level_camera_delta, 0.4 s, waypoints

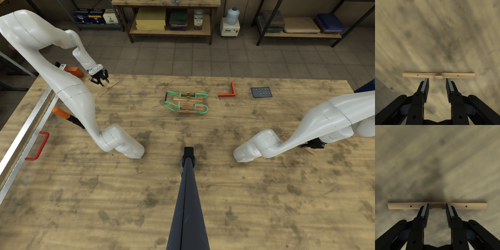R 721 771 213, 0 100 0, 82 0 -57, 34. L -622 724 672, 0 100 0, -60 0 -80, 34. Camera 803, 0 91 41, 100 0 0

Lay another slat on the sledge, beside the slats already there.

R500500499500500500481 L500500500
